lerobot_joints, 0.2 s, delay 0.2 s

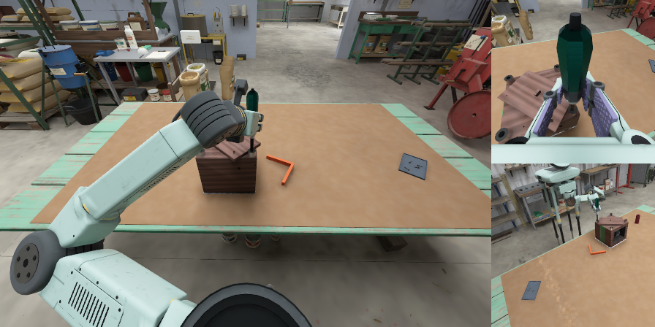R joints -72 82 53 137 110 75 -43, 704 -17 312, 82 -31 -48, -34 -94 2, 28. Torso joints 606. Base. Head 0 43. Camera 238 0 581, 73 0 -68, 0 -100 0
{"j1.pos": -71.5, "j2.pos": 81.8, "j3.pos": 53.0, "j4.pos": 137.4, "j5.pos": 109.8, "j6.pos": 75.4, "j7.pos": -43.2, "grip.pos": 24, "t1.pos": 606.3, "forward.pos": 0.0, "left.pos": 0.0, "turn_left.pos": 0.0, "pan.pos": 0.3, "tilt.pos": 43.0}

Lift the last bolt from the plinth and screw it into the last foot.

{"j1.pos": -70.3, "j2.pos": 84.7, "j3.pos": 50.1, "j4.pos": 135.2, "j5.pos": 106.6, "j6.pos": 76.8, "j7.pos": -43.2, "grip.pos": 0, "t1.pos": 606.1, "forward.pos": 0.2, "left.pos": -0.2, "turn_left.pos": 0.0, "pan.pos": 0.3, "tilt.pos": 43.0}
